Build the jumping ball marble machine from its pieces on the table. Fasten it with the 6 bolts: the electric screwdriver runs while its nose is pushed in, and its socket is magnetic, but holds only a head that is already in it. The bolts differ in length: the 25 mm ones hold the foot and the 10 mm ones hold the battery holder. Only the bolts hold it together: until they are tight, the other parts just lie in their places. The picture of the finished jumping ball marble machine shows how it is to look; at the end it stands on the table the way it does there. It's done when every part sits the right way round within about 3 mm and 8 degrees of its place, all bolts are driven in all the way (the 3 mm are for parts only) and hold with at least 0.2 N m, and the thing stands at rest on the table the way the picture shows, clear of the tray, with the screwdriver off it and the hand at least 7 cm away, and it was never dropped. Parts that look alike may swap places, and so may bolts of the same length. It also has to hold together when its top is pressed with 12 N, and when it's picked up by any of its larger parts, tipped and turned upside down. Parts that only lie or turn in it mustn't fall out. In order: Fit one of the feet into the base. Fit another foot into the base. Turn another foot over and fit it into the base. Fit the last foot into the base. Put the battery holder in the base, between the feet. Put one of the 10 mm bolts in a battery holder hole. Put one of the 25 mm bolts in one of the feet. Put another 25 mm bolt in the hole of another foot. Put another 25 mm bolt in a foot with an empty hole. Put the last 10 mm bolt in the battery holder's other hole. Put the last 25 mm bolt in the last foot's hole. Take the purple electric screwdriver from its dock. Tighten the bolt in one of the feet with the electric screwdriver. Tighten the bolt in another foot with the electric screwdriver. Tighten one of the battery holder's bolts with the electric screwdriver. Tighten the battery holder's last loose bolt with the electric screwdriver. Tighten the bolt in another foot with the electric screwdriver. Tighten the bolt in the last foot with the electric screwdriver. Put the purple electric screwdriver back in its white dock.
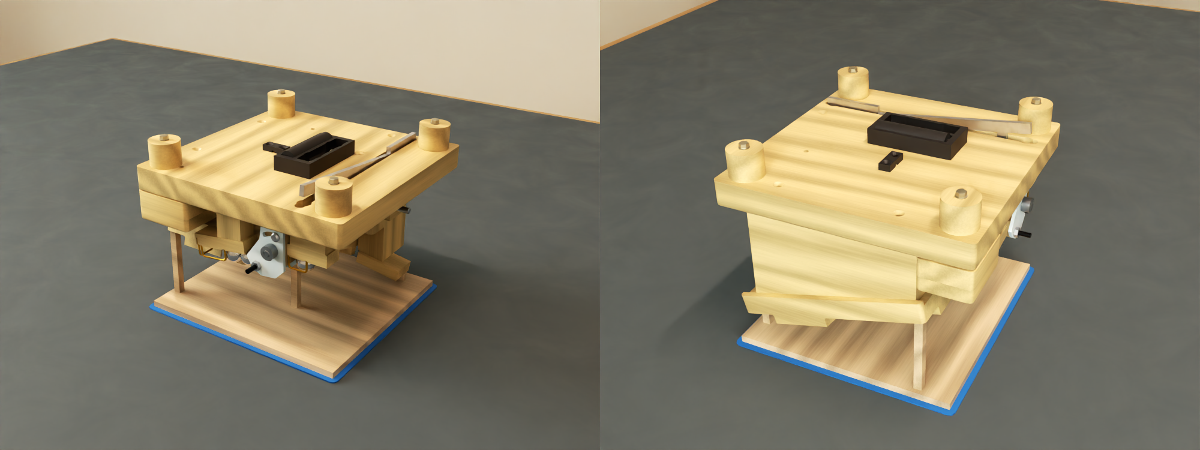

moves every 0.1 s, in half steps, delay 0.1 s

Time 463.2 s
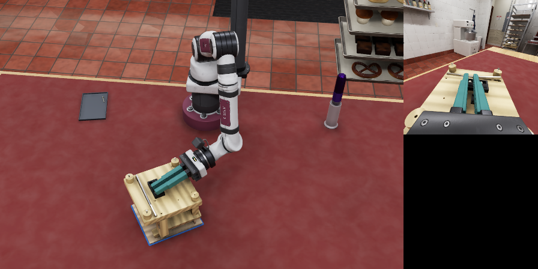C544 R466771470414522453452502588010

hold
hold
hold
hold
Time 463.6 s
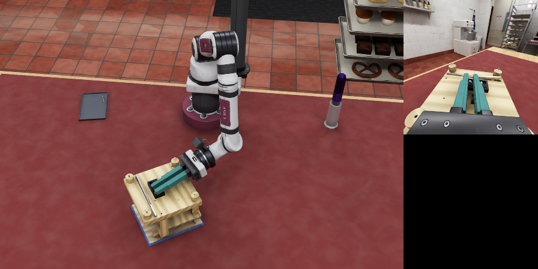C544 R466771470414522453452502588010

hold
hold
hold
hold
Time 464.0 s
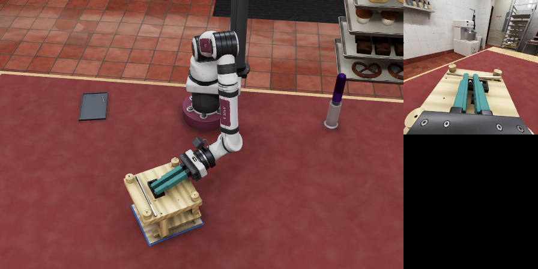C544 R466771470414522453452502588010

hold
hold
hold
hold
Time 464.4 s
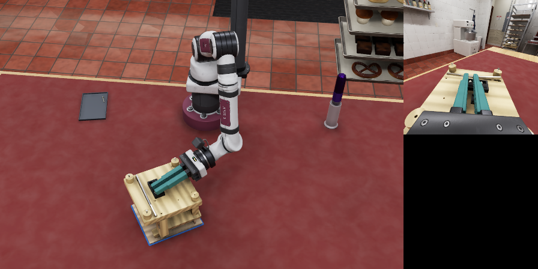C544 R466771470414522453452502588010

hold
hold
hold
hold
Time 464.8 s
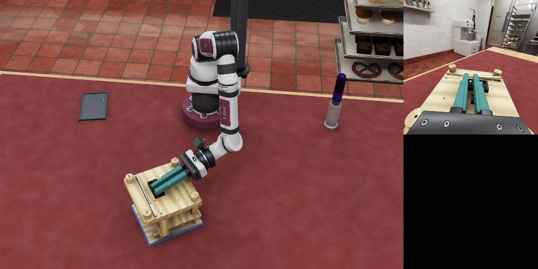C544 R466771470414522453452502588010

hold
hold
hold
hold
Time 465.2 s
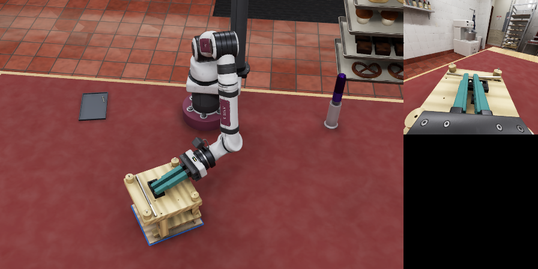C544 R466771470414522453452502588010

hold
hold
hold
hold
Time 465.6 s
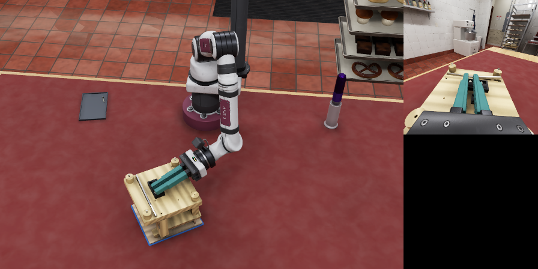C544 R466771470414522453452502588010

hold
hold
hold
hold
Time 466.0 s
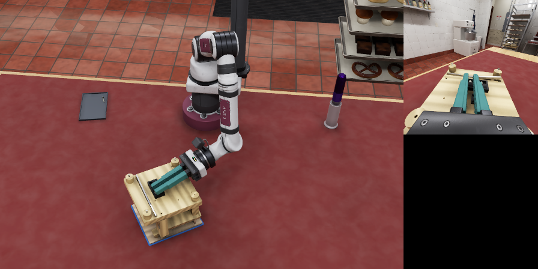C544 R466771470414522453452502588010

hold
hold
hold
hold
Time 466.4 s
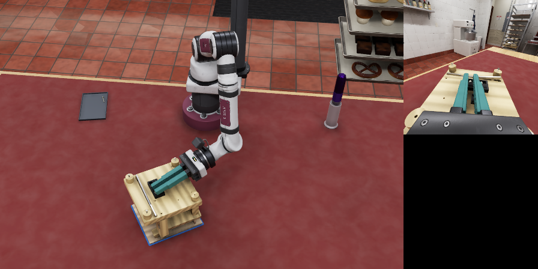C544 R466771470414522453452502588010

hold
hold
hold
hold
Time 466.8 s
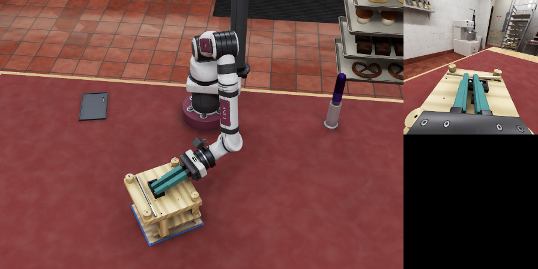C544 R466771470414522453452502588010

hold
hold
hold
hold
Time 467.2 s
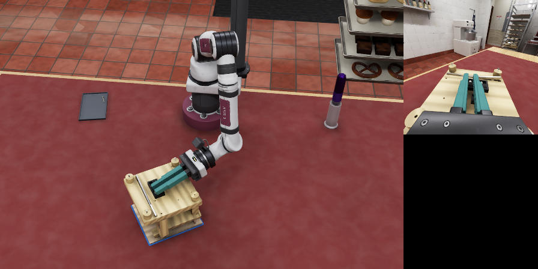C544 R466771470414522453452502588010

hold
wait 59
R498496501
R500486503502502499500
R496474511502506496503
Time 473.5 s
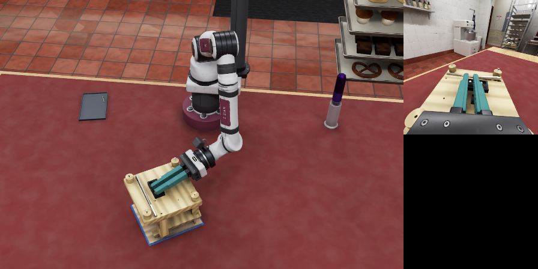C544 R466770471414522453452502588010

R487466526502512493500
R477464547505518491500
R465474575509524485500
R457484594508530481500
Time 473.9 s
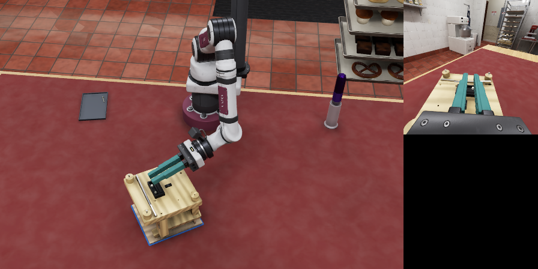C544 R463764476412528461460502592013

R455496603506532479500
R453504607507534477500
R452508606507536477500
R453510605505538475500
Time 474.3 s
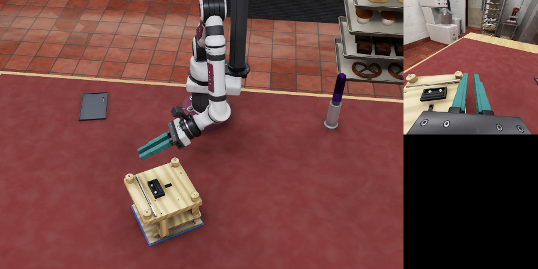C544 R453762498412543482481502598013

R454512602503540475500
R455516601503540475500
R457518599501540473500
R460520600499540473500
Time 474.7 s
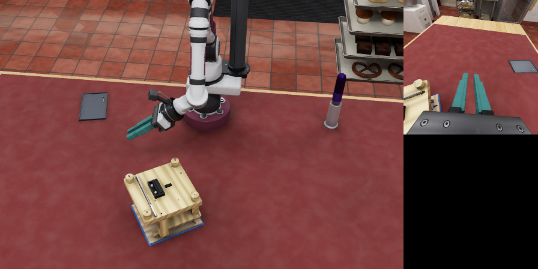C544 R442764520420560507509500600013

R461520601499540473500
R461520601497540474500
R463520597494538474500
R465522593493538475500
